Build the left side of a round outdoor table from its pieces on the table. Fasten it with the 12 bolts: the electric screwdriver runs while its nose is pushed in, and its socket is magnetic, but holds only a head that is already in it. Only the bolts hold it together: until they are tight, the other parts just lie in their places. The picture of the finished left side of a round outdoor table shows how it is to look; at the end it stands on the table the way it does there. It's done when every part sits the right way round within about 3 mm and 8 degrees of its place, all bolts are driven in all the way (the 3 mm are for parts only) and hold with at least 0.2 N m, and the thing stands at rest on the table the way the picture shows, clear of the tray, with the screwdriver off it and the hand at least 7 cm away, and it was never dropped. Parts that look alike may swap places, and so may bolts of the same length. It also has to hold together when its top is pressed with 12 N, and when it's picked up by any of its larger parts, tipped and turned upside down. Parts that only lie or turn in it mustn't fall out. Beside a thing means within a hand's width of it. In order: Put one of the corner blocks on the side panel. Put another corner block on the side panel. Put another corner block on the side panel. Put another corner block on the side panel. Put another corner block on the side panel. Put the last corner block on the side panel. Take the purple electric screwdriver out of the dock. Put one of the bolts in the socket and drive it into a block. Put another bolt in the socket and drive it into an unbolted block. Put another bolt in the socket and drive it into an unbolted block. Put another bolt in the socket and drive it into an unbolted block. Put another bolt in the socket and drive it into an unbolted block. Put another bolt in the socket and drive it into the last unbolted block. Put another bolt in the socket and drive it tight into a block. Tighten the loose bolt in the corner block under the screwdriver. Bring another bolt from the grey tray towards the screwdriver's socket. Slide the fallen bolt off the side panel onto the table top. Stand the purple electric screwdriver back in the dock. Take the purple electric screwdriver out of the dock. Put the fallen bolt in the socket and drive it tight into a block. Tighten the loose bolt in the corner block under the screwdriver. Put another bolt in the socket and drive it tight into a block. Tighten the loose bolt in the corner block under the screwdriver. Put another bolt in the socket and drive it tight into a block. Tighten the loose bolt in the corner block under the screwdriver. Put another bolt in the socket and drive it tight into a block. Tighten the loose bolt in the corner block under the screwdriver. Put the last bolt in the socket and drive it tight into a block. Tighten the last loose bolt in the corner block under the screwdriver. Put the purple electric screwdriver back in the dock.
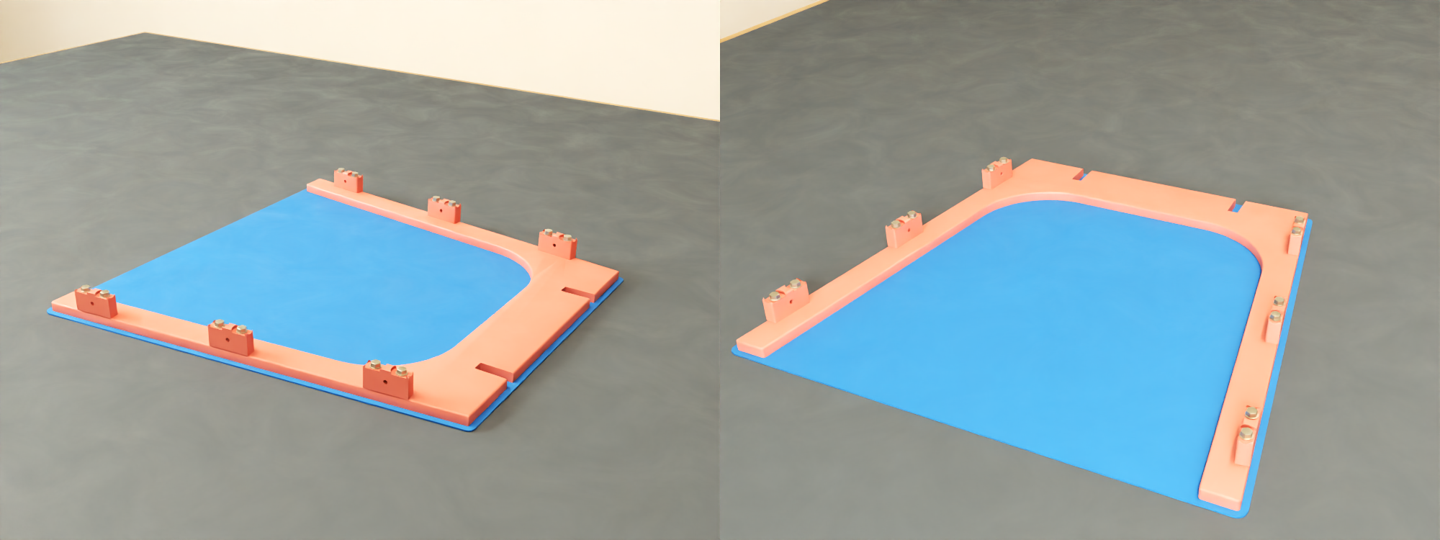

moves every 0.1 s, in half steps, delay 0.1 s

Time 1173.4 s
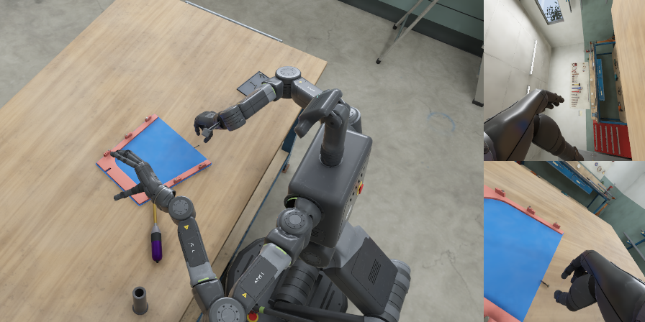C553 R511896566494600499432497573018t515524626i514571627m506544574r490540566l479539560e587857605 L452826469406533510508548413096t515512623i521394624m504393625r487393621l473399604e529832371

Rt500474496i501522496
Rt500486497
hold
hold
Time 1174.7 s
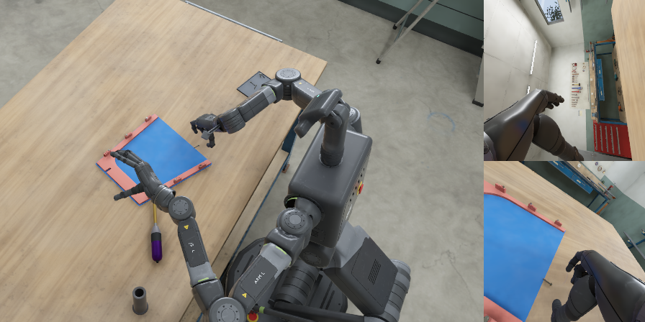C553 R511899566494600499432497573034t516512614i516579611m506544574r490540566l479539560e588859604 L452826469406533510508548413096t515512623i521394624m504393625r487393621l473399604e529832371

Rt501512496i501490499
R502500501i502488500
Rt501510499i502488500
Ri501495500
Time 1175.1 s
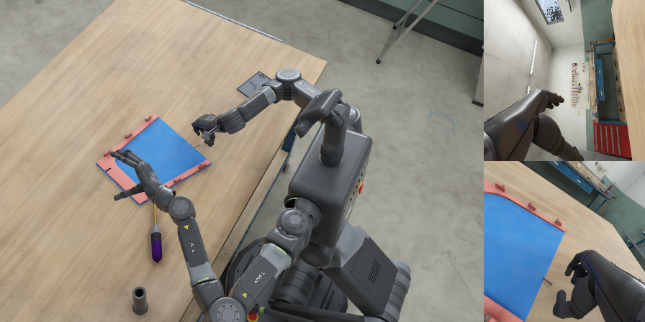C553 R512900566494600499432497573015t517524607i518566608m506544574r490540566l479539560e588859604 L452826469406533510508548413096t515512623i521394624m504393625r487393621l473399604e529832371

Ri500495500
Rt500505500
Rt499500500i500498499
Rt500499499i501495498m500500498r500501499l500500499
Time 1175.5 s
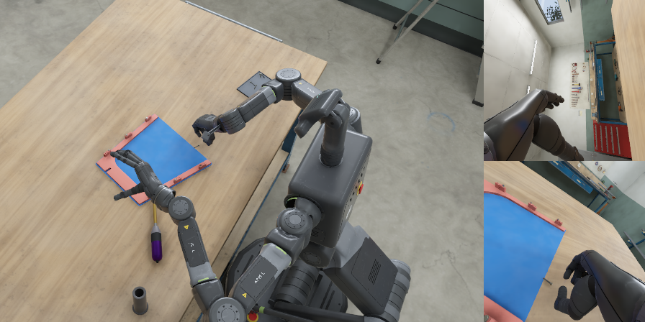C553 R512900566494600499432497573005t517531607i518560608m506544574r490540566l479539560e588859604 L452826469406533510508548413096t515512623i521394624m504393625r487393621l473399604e529832371

Rt500502498i501494497m500500497r500500497l501500497
Ri501494498m500500497r500500497
Rt501504498m500500497r500500497
Rt500498501i499505502m500500499r500500499
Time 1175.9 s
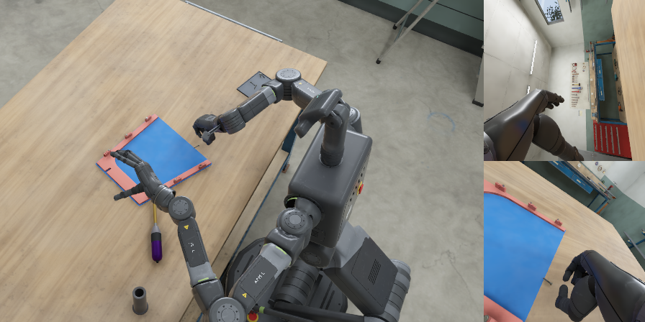C553 R512900566494600499432497573000t517533605i519554606m506543571r490540563l479539557e588859604 L452826469406533510508548413096t515512623i521394624m504393625r487393621l473399604e529832371

Rt500501501m500500502r500500502l500500502
Ri499505502r500501503l499500503
Rr500500502l500500502
Rt500501500m500500502r500500502l500500501
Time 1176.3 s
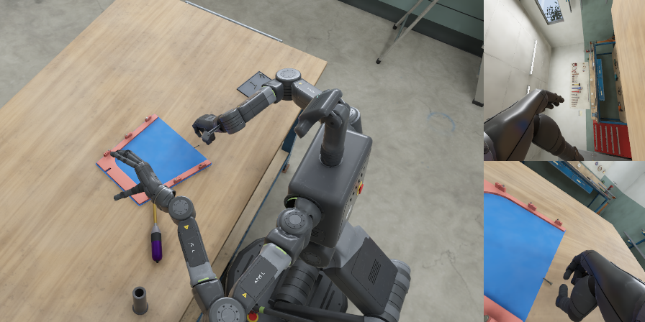C553 R512900566494600499432497573002t518534606i518559608m507543573r490541565l479539559e588859604 L452826469406533510508548413096t515512623i521394624m504393625r487393621l473399604e529832371

Rt500500501
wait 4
R501498498
R497504495
R492512491
R489518488e485504490
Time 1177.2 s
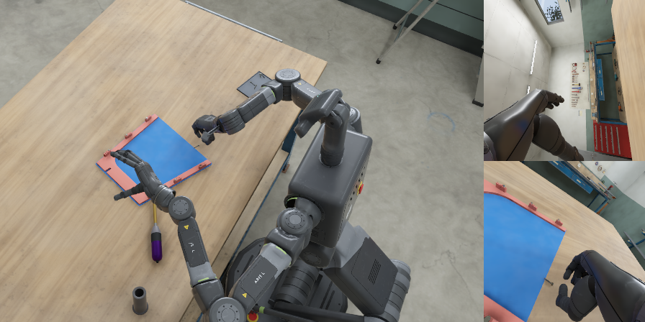C553 R511900565494600499432497573002t518534607i518559608m507543574r490540566l479539559e587859604 L452826469406533510508548413096t515512623i521394624m504393625r487393621l473399604e529832371

R489518488
R490512490500500500500
R494508492
R498504496
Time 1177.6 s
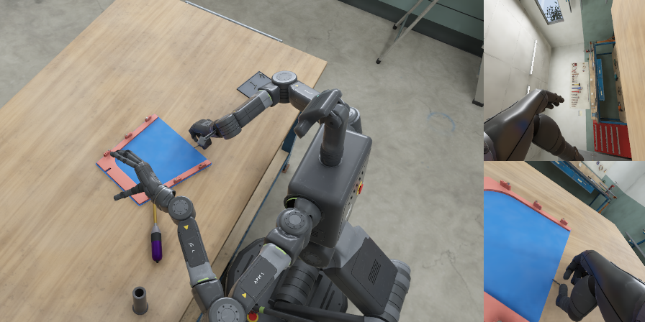C553 R508904563494600498432497573002t518534607i518559608m507543574r490540566l479539559e585860602 L452826469406533510508548413096t515512623i521394624m504393625r487393621l473399604e529832371

R500504500
R502506501
R502508501
R503510500
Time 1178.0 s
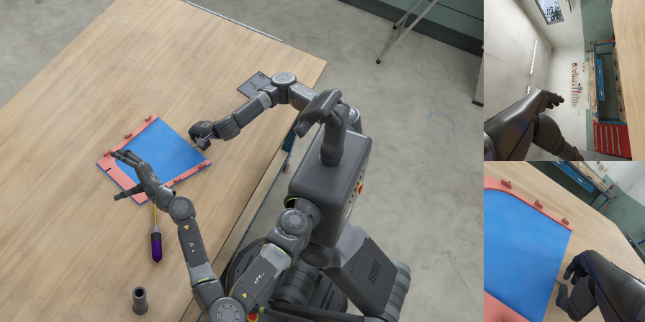C553 R508905563494600498432497573002t518534607i518559608m507543574r490540566l479539559e584861601 L452826469406533510508548413096t515512623i521394624m504393625r487393621l473399604e529832371

R503510500
R503510500
R501510498
R501512498
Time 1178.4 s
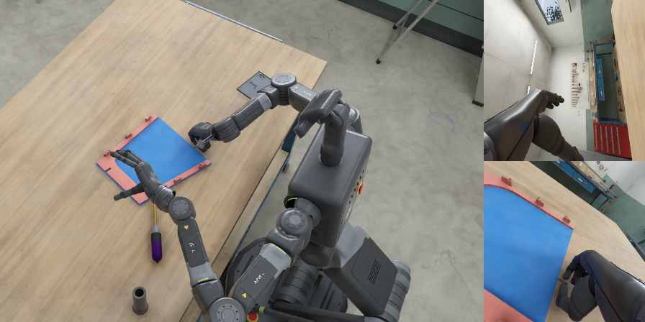C553 R508908562494600498432497573002t518534607i518559608m507543574r490540566l479539559e584862601 L452826469406533510508548413096t515512623i521394624m504393625r487393621l473399604e529832371

R502512501
R502514501
R502516501t500501501i500498501
Rt501504499i501496499m500500499r500500499l500500499
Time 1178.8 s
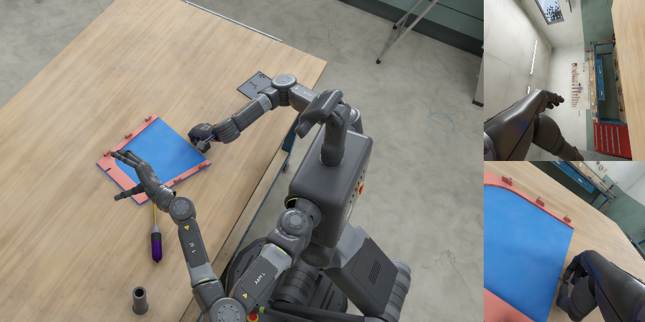C553 R508909562493600498432496573002t517535605i518559607m507543574r490540566l479539559e585863601 L453825469406533510508548413096t515512623i521394624m504393625r487393621l473399604e529832371

Rt502509496i502492496m500500497r500500497l500500498
Rt502512494i502489494l500500497
Rt502511495i502489495m500500497r500500497
R504510501t501507497i501494498m500500497r500500497l501501497
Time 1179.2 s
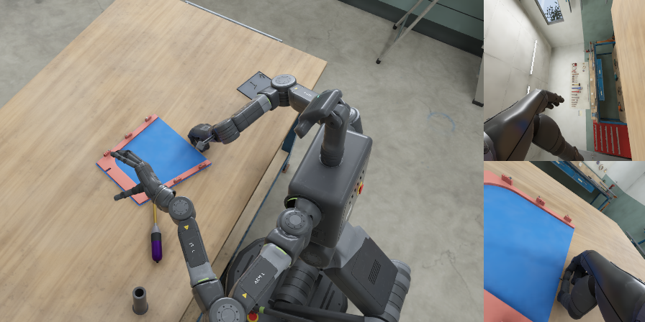C553 R508909562493600498432497573000t518541602i520553603m507543571r490540563l479539557e585863601 L452826469406533510508548413096t515512623i521394624m504393625r487393621l473399604e529832371

Rt501505499i501495500m500500497r500500497
Rt500502501i499500503m500500497r500500497l500501498
Rt500501502r500501498
Rt500499502i499501503
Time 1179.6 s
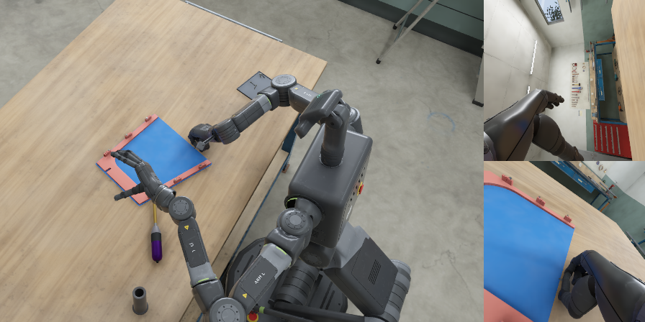C553 R508909562493600498432496573000t518544602i520550603m507543568r490540560l479540554e585863601 L452826469406533510508548413096t515512623i521394624m504393625r487393621l473399604e529832371

Rt500498502i499502503m500500501r499501501l500500501
Rm499500502r499500502
Rt500499502r500500503l500500502
Rm500500502
